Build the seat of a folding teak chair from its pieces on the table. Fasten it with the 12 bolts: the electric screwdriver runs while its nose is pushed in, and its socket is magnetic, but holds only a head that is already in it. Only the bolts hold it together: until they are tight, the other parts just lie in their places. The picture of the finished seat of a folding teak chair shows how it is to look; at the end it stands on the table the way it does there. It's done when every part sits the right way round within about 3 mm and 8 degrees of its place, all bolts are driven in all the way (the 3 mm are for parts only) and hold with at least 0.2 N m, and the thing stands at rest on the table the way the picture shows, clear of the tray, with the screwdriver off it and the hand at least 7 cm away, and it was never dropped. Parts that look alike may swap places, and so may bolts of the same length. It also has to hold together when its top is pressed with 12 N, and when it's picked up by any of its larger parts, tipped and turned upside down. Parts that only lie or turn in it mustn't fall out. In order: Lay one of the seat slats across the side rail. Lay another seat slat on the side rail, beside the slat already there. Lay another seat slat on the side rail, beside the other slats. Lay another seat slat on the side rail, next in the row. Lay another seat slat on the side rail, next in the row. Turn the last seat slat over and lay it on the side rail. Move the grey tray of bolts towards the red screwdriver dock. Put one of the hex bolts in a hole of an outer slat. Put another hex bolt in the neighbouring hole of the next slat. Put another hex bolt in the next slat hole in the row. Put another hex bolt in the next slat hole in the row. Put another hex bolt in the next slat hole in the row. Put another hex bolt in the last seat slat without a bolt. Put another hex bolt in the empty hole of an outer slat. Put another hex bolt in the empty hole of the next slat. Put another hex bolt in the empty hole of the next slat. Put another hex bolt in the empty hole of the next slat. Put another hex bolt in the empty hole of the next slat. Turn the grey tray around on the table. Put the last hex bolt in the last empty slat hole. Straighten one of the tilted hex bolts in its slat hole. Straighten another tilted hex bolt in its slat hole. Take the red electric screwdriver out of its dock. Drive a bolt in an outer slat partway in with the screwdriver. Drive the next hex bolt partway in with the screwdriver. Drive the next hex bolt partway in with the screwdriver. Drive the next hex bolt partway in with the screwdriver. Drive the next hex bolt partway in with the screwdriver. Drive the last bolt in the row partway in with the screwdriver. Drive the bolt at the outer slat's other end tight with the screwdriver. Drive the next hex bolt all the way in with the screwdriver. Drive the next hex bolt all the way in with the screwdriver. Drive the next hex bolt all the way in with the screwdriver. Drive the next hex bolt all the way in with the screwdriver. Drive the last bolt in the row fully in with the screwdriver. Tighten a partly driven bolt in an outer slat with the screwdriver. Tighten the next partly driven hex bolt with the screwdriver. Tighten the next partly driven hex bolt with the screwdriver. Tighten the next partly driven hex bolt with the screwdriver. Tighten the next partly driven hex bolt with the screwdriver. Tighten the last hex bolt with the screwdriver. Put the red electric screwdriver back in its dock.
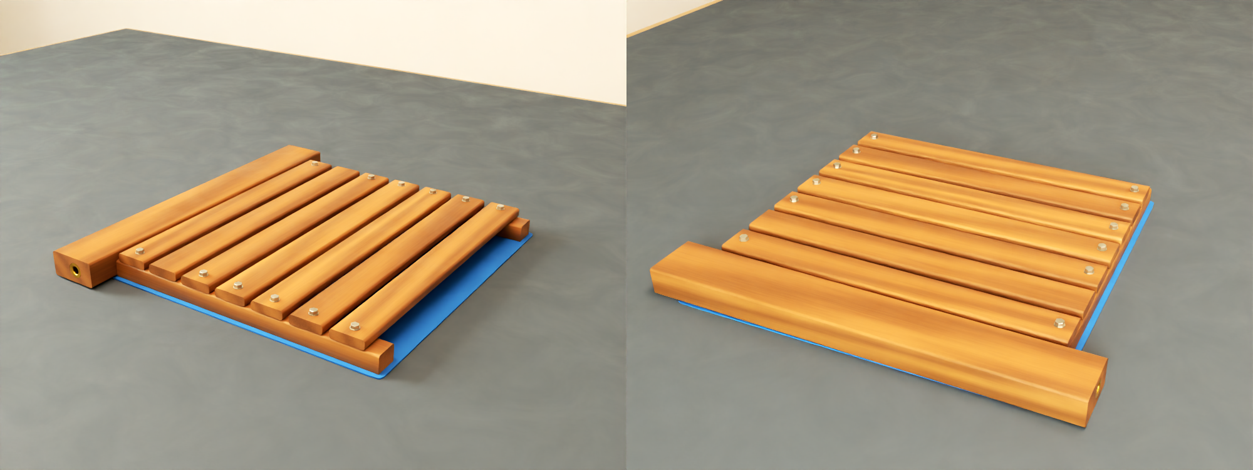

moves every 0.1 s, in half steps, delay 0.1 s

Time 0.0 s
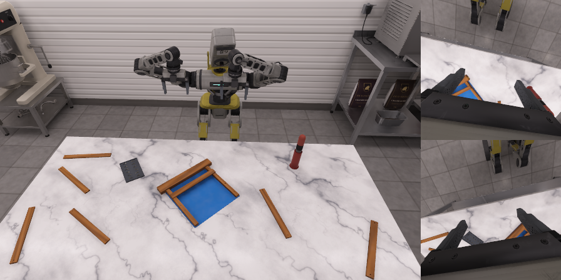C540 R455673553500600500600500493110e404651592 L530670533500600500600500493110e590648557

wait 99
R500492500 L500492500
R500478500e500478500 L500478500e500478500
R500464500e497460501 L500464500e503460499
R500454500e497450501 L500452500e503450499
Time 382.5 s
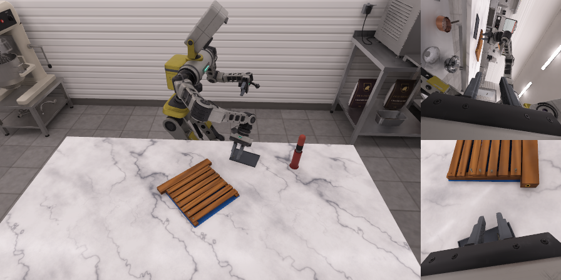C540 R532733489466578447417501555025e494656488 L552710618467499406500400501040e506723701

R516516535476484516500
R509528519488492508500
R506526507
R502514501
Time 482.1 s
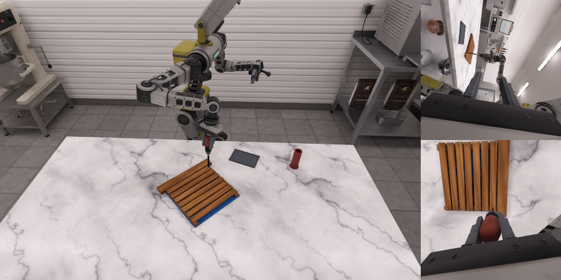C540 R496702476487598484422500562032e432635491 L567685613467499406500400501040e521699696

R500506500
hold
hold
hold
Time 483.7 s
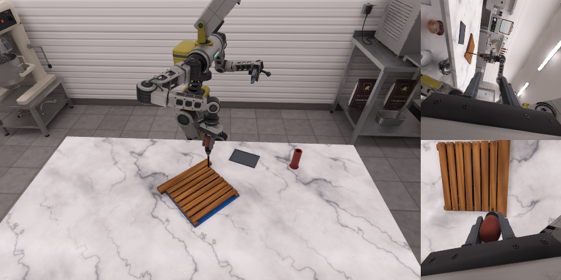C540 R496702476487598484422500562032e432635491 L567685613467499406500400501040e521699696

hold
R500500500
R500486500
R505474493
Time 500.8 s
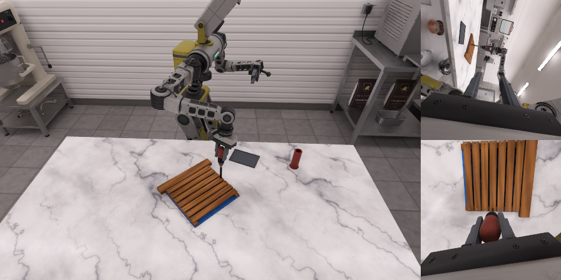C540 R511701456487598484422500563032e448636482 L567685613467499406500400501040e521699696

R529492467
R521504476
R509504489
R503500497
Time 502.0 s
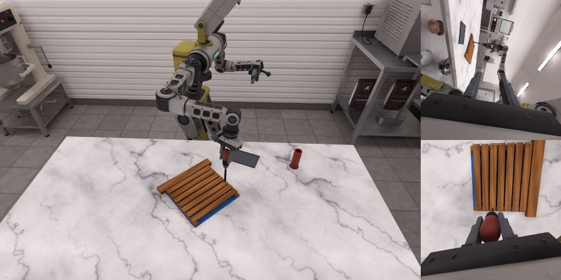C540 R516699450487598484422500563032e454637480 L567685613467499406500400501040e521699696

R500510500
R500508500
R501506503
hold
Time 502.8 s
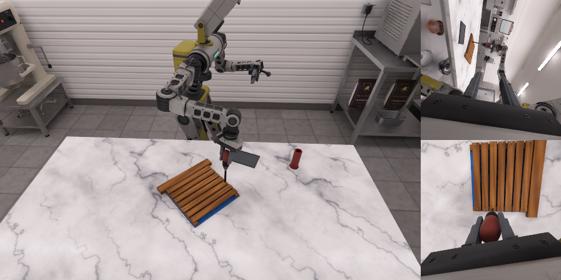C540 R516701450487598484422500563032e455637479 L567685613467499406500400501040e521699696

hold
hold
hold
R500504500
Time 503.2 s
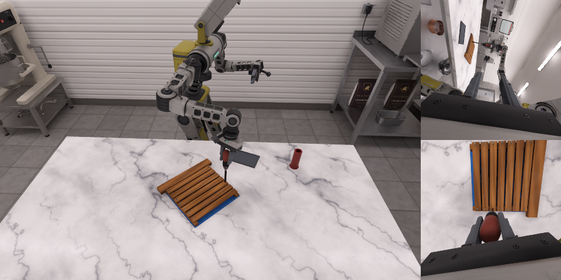C540 R516701450487598484422500563032e455637479 L567685613467499406500400501040e521699696

R500506500
hold
R500506500
R500508500
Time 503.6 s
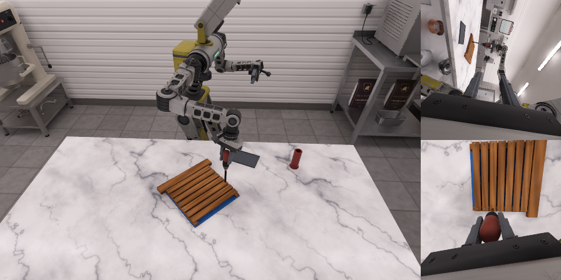C540 R516701450487598484422500563032e455637479 L567685613467499406500400501040e521699696

hold
hold
R500508500
hold
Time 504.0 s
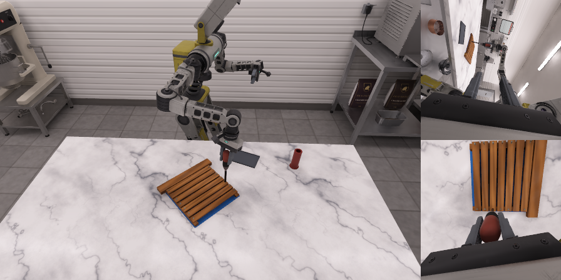C540 R516702450487598484422500563032e455637479 L567685613467499406500400501040e521699696

hold
hold
R500508500
hold
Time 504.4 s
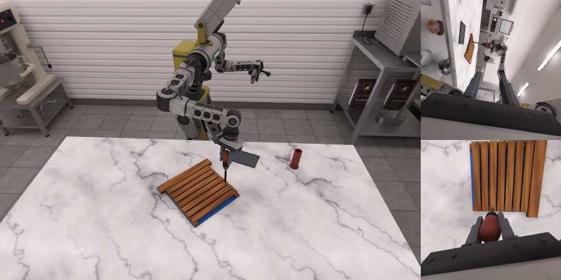C540 R516702450487598484422500563032e455637479 L567685613467499406500400501040e521699696

hold
R500508500
hold
hold
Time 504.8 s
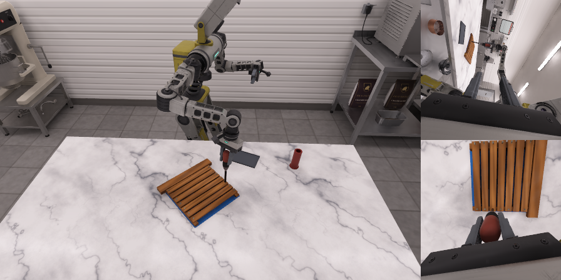C540 R516702450487598484422500563032e455637479 L567685613467499406500400501040e521699696

R500508500
hold
hold
hold
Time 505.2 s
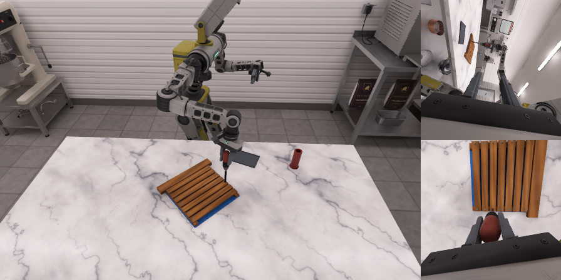C540 R516702450487598484422500563032e455637479 L567685613467499406500400501040e521699696

hold
hold
hold
hold
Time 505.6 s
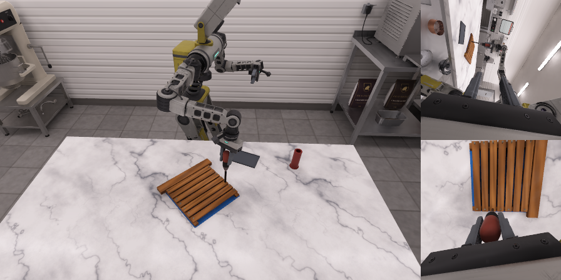C540 R516702450487598484422500563032e455637479 L567685613467499406500400501040e521699696

R500494500
R500476500
R510472487
R524476469
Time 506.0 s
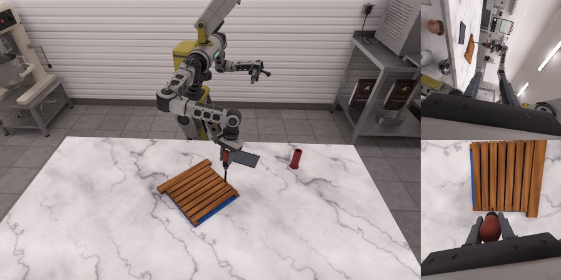C540 R516701450487598484422500563032e455637479 L567685613467499406500400501040e521699696

R526494468
R517506479
R508506490
hold
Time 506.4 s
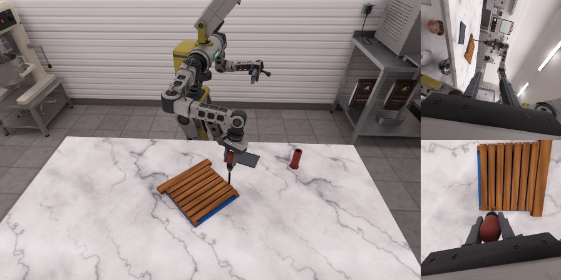C540 R520699444487598484422499563032e460638478 L567685613467499406500400501040e521699696

hold
hold
hold
hold
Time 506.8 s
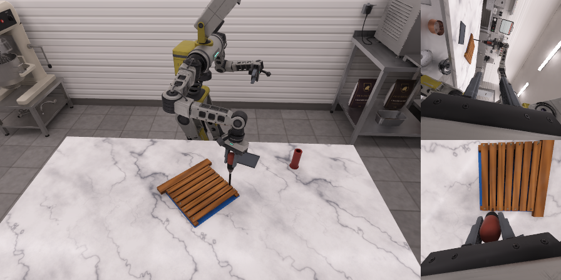C540 R521699444487598484422500563032e461638478 L567685613467499406500400501040e521699696

hold
hold
R500500500
R501504498
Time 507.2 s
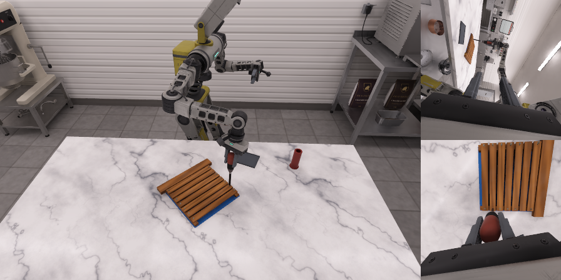C540 R521699444487598484422500563032e461638478 L567685613467499406500400501040e521699696

R501508498
R502508501
R502504501
R500502500
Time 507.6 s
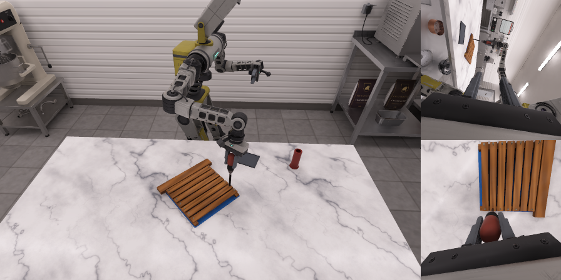C540 R521701444487598484422500563032e461639478 L567685613467499406500400501040e521699696

hold
hold
hold
hold
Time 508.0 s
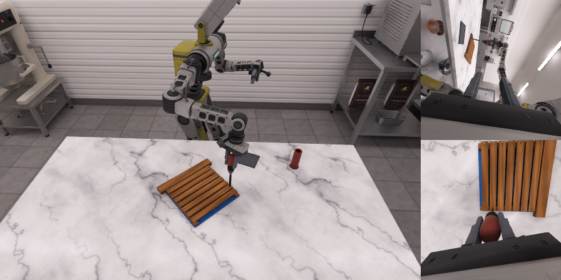C540 R521701444487598484422500563032e461639478 L567685613467499406500400501040e521699696

hold
hold
hold
hold
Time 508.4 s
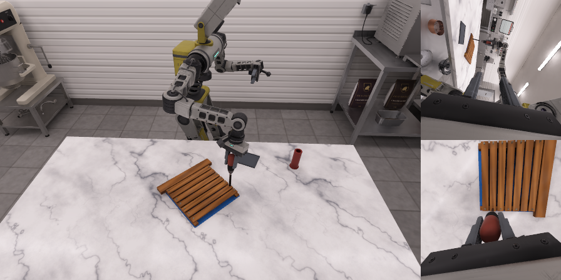C540 R521701444487598484422500563032e461639478 L567685613467499406500400501040e521699696

R497500501
hold
hold
hold
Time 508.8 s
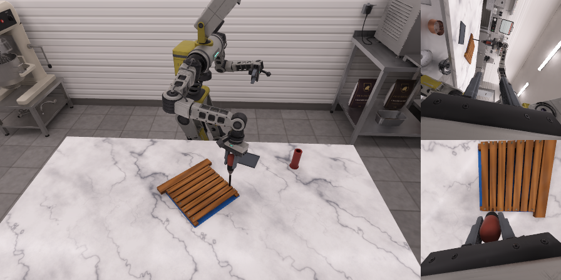C540 R521701444487598484422500563032e461639478 L567685613467499406500400501040e521699696

hold
hold
hold
hold
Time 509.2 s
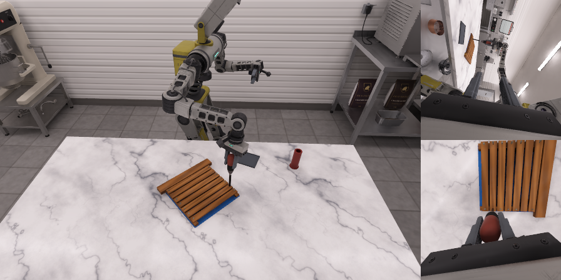C540 R521701444487598484422500563032e461639478 L567685613467499406500400501040e521699696

R500502500
R500504500
R500506500
R500508500
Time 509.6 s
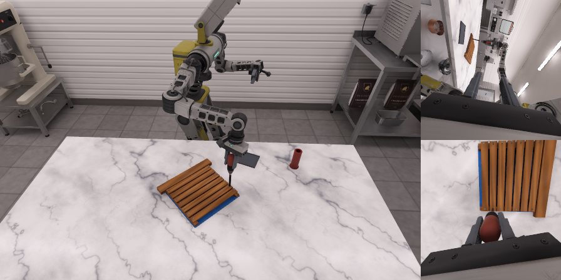C540 R521701444487598484422500563032e461639478 L567685613467499406500400501040e521699696

hold
R500508500
hold
hold
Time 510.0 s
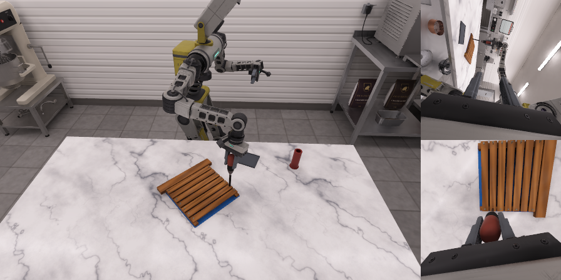C540 R521702444487598484422500563032e461639478 L567685613467499406500400501040e521699696

R498508499
hold
hold
R500508500
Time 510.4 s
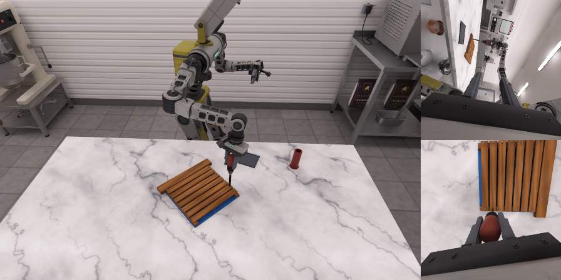C540 R521702444487598484422500563032e461639478 L567685613467499406500400501040e521699696

hold
hold
R500510500
hold
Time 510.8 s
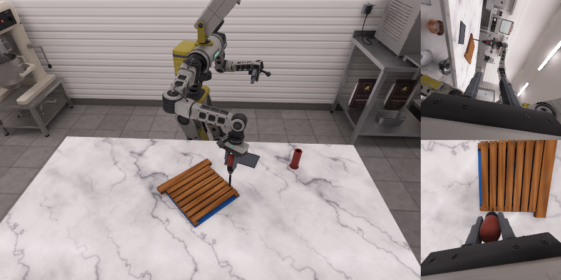C540 R521702444487598484422500563032e461639478 L567685613467499406500400501040e521699696

hold
hold
hold
R498510499
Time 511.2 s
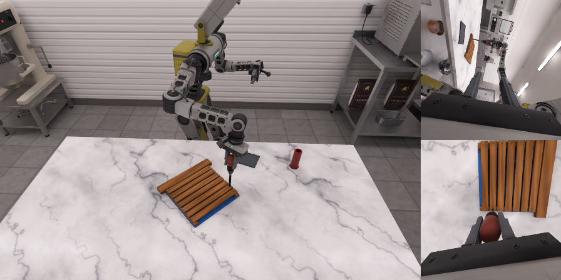C540 R521702444487598484422500563032e461639478 L567685613467499406500400501040e521699696

hold
hold
hold
hold
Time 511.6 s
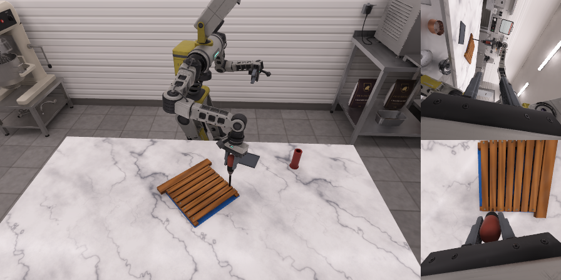C540 R521702444487598484422500563032e461639478 L567685613467499406500400501040e521699696

hold
R500496500
R500478500
R509474489
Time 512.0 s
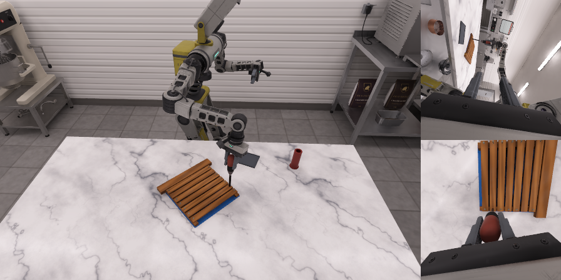C540 R521702444487598484422500563032e461639478 L567685613467499406500400501040e521699696

R523474471
R528490468
R521502476
R509504489
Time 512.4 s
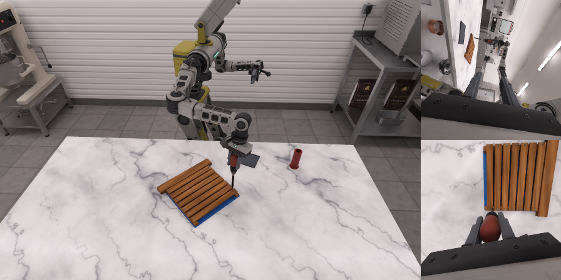C540 R525698439487598485422499563032e466639477 L567685613467499406500400501040e521699696

R503502497
hold
hold
hold
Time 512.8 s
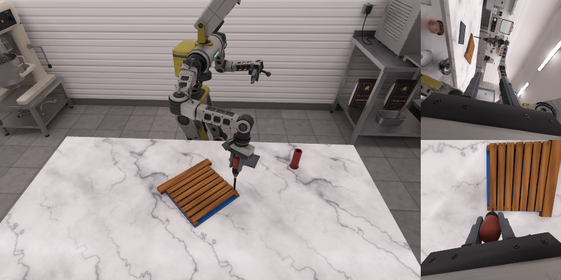C540 R526699437487598484422500563032e468640477 L567685613467499406500400501040e521699696

hold
hold
hold
hold
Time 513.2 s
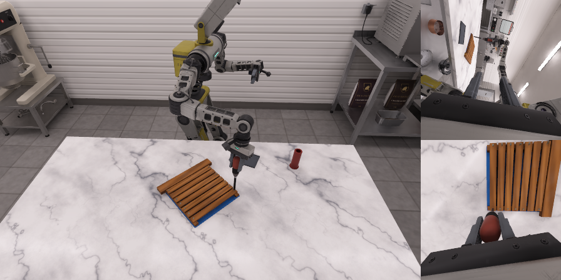C540 R526699437487598484422500563032e468640477 L567685613467499406500400501040e521699696

R500502500
R500506500
R500508500
R500508500
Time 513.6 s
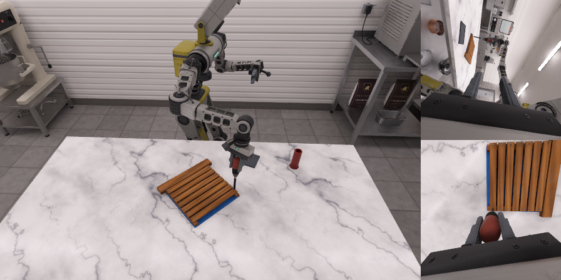C540 R526700437487598484422500563032e468640477 L567685613467499406500400501040e521699696

R500506500
R499502502
hold
hold
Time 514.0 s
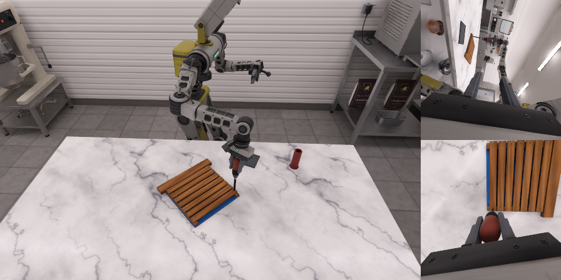C540 R526701437487598484422500563032e468640477 L567685613467499406500400501040e521699696

hold
hold
hold
hold
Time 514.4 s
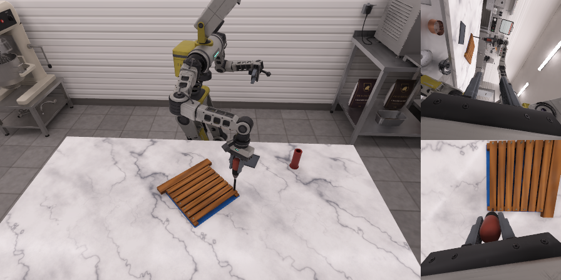C540 R526701437487598484422500563032e468640477 L567685613467499406500400501040e521699696

hold
R500502500
R500504500
R500506500
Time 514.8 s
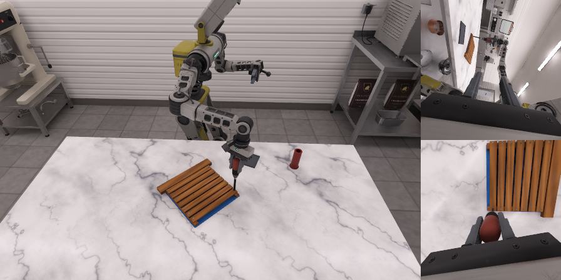C540 R526701437487598484422500563032e468640477 L567685613467499406500400501040e521699696

R500508500
hold
hold
R500508500
